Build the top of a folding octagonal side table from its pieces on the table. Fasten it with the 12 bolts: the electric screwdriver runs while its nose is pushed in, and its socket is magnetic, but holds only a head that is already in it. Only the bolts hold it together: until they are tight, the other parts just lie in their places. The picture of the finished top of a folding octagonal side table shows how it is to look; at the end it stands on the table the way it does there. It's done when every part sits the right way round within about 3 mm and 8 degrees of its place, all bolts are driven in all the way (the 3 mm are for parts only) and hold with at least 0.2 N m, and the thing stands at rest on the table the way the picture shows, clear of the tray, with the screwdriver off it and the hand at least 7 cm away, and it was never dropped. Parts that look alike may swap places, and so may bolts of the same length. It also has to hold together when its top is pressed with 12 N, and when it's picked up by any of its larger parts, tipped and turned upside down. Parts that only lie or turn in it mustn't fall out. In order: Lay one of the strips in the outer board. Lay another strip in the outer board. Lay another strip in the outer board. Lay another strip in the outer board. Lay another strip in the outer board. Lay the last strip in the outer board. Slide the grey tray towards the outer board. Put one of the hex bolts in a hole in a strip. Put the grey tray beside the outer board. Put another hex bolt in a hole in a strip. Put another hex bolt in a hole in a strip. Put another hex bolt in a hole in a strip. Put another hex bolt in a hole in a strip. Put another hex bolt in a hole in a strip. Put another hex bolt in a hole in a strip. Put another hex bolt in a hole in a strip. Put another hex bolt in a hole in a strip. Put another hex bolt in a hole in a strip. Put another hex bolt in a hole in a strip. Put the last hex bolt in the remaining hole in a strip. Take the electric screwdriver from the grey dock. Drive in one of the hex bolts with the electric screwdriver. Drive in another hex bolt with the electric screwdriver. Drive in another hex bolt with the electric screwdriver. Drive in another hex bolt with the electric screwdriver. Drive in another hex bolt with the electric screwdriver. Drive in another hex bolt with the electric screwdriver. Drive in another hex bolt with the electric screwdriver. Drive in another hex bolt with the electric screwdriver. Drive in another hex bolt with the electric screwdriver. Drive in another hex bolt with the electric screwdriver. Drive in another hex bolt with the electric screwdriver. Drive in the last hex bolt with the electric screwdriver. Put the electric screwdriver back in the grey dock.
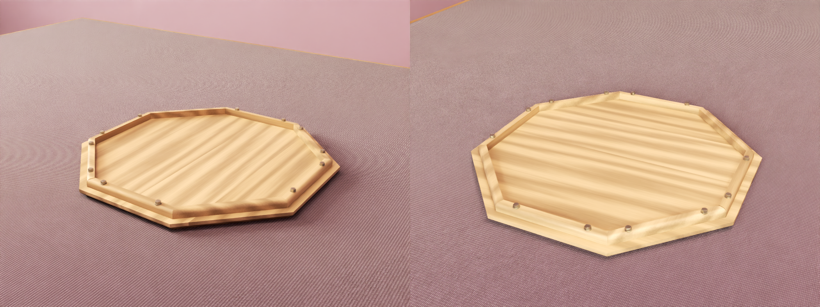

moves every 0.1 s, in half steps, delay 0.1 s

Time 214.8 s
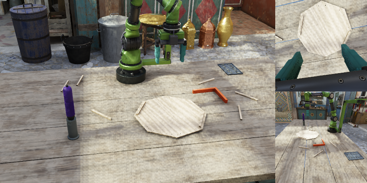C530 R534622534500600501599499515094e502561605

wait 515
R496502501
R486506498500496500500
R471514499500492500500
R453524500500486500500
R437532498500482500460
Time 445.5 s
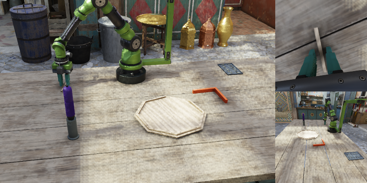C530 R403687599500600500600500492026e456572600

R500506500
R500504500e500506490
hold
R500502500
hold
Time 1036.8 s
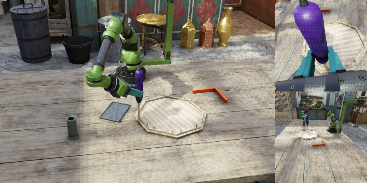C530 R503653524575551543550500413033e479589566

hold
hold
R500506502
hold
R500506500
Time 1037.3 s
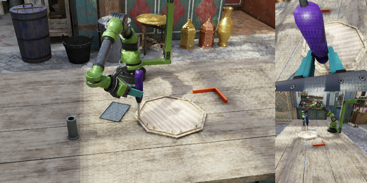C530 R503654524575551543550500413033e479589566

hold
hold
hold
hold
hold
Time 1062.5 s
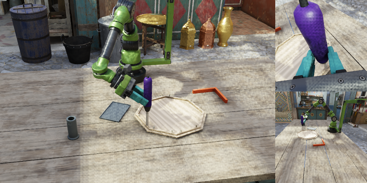C530 R512653507584551481478500403033e487577575

hold
hold
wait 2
R500504500
R500500500
R496498503499500496500
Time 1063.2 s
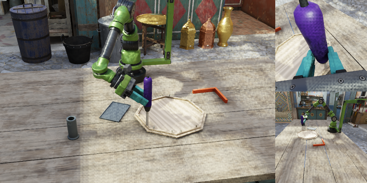C530 R512653507584551481478500403033e487577575

R491498506497500492500
R481500507495500485500
R473502509494500477500
R469504509491500473500
R467504511491500473500
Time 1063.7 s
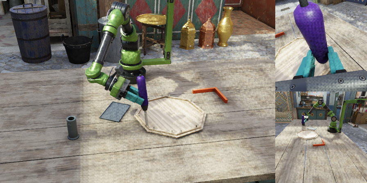C530 R507653509591536478477498403033e482580574

R469508509491500471500
R469510509491500473500
R475510508492500477500
R481508507493500481500
R491500506
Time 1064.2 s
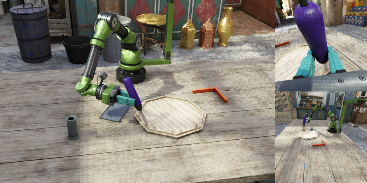C530 R499655511597509476476496403033e468589569

R498492502
R502484500
R504478497
R511472490500500502500
R519468481503500508500
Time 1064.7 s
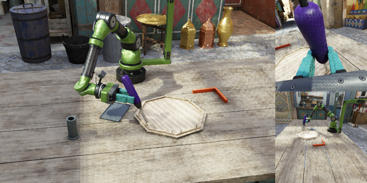C530 R499652511597508476477496403033e466589570

R529474469504500513500
R537484464504500513500
R535492468504500512500
R526500475504500510500
R516506485503500506500
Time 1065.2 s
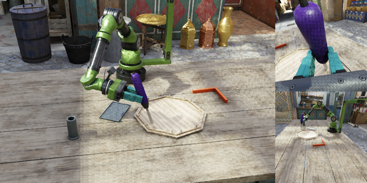C530 R507647503595520477477497403033e474585571

R509510490501500504500
R503510495
R502510498
R500508500
R500504500
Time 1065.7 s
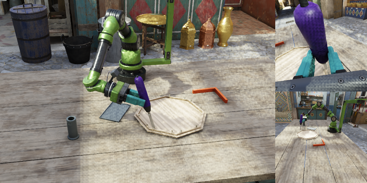C530 R509650502595523478478497403033e476586569

R500502500
hold
hold
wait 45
R500498502500496500500
R499500504498492500500
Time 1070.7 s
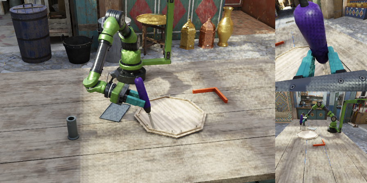C530 R509651502595523478478497403033e476586569

R497500509496486501500
R498500511494484501500
R499500508494486501500
R499500506496488501500
R499498504498492500500
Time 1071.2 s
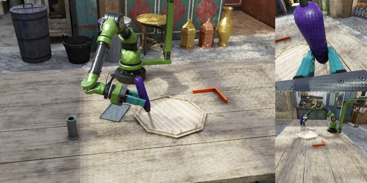C530 R509651504597523489490493401033e475589567

R500498502498494500500
R502500500
R502502500
R500504500
R500504500
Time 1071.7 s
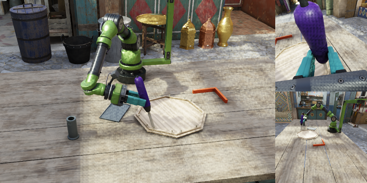C530 R509652504597524492494492401033e474590566

R502502500
R504500499
R504500499
R506500497
R513498496504500510500
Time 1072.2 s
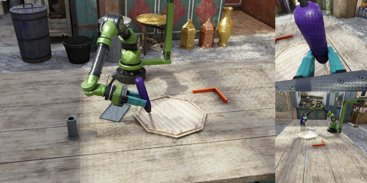C530 R510652504597523492494492401033e474591566

R523496492508500521500
R527496491509500527500
R527498489509500527500
R527500489508500525500
R523500492506500525500
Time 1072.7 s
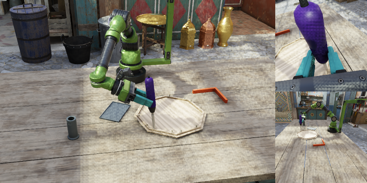C530 R516651502590543495496498400033e482586568

R515498495505500515500
hold
hold
hold
hold
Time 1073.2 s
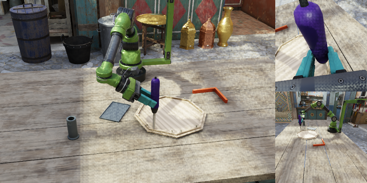C530 R519651501586551496495500400033e487584569

hold
R500502500
R500504500
R500506500
R500506500
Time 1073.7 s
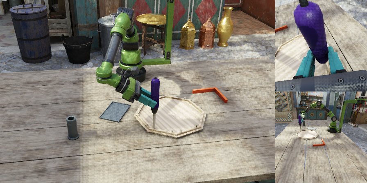C530 R519651501586551496495500400033e487584569

R500508500
R500510502
hold
hold
hold
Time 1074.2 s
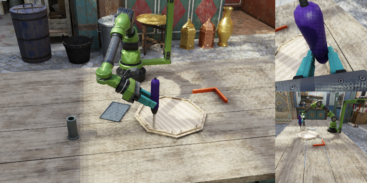C530 R519652501586551496495500400033e487585568

R500508500
hold
hold
R500508502
hold
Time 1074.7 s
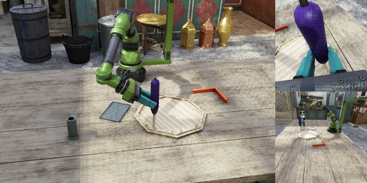C530 R519652501586551496495501400033e487585568

hold
hold
hold
hold
hold
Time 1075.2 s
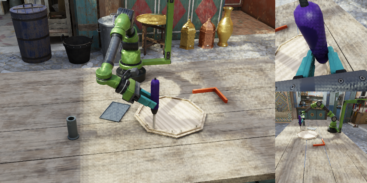C530 R519652501586551496495500400033e487585568

hold
R502508502
hold
hold
hold
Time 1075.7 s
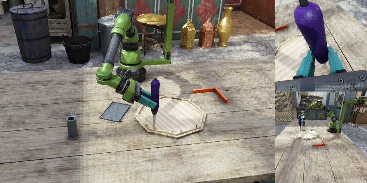C530 R519653501586551496495500400033e487585568

R500508502
hold
hold
hold
hold
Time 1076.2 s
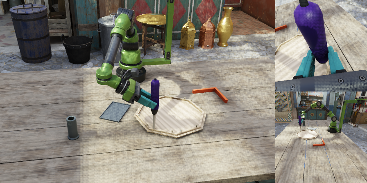C530 R519653501586551496495500400033e487585568

hold
R500508502
hold
R500508500
hold
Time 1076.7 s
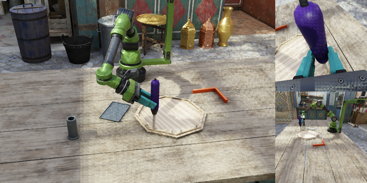C530 R519653501586551496495500400033e487585568

R500508502
hold
hold
hold
hold
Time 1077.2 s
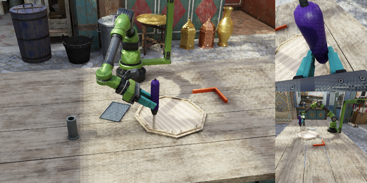C530 R519653501586551496495500400033e487585568

R500508502
hold
R500508500
hold
R500508502
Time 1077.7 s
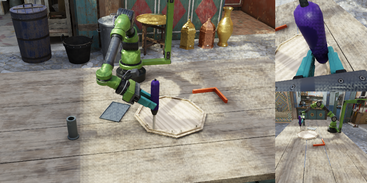C530 R519653501586551496495500400033e487585568

R500508502
hold
hold
hold
hold
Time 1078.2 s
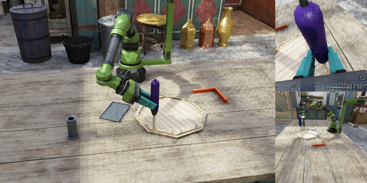C530 R519653501586551496495500400033e487585568

hold
hold
hold
hold
hold
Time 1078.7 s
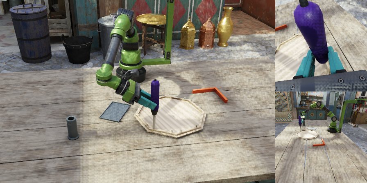C530 R519653501586551496496500400033e487585568

hold
R500502502
R498500502500500500500
R496498503499500496500
R490498504496500490500
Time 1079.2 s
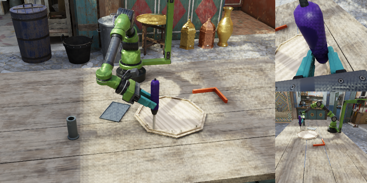C530 R518653501586550496495500400033e487585568

R481500507493500483500
R473502509492500477500
R471504509491500473500
R469506511489500471500
R469508511489500471500
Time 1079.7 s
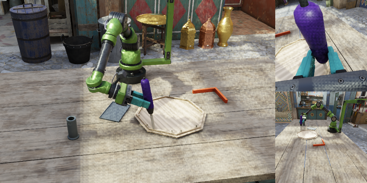C530 R512653503595531493495494400033e479588567

R471508511491500473500
R475510510492500477500
R481506507493500481500
R490500504
R498492500
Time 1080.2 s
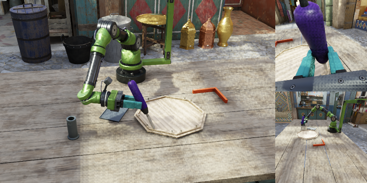C530 R505656506599508491492487401033e467597564

R502482500
R508474497502500500500
R522468488505504503500
R539466481505510507500
R556474470508514511500
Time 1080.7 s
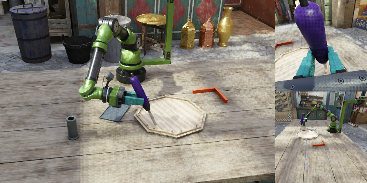C530 R509650504599511489490490401033e469594566

R563484465512516510500
R558492468510514511500
R543500477508512509500
R530508485505508505500
R518512489502504502500
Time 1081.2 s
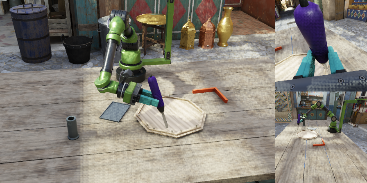C530 R523647497595521479479496402033e481586568

R511514494
R504510497500502500500
R500506498
R500504500
R500504500
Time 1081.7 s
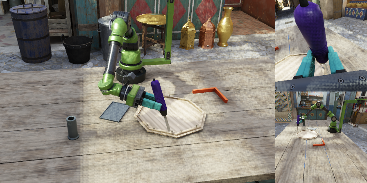C530 R525650495595522477477497403033e483587567

hold
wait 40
R502498502
R508498509
R510500513
R510502513
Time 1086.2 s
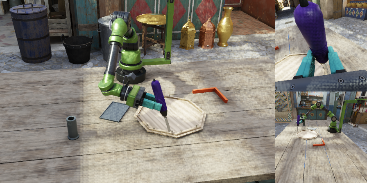C530 R526651496595522477477497403033e483587567

R510500509
R505502505
hold
R500504500
hold
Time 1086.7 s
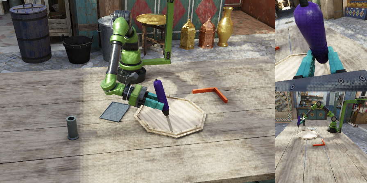C530 R527652498595522477477497403033e484586567

R502500500
R502500500
R504500499
R510500496503500504500
R517498493505500515500
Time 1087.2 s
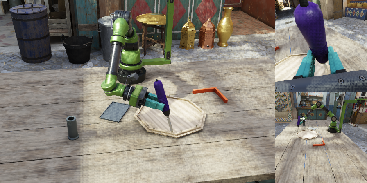C530 R528652498595522477477497403033e484587567

R527496491506500523500
R529496491508500525500
R529498491508500525500
R527500491508500525500
R523500492508500521500
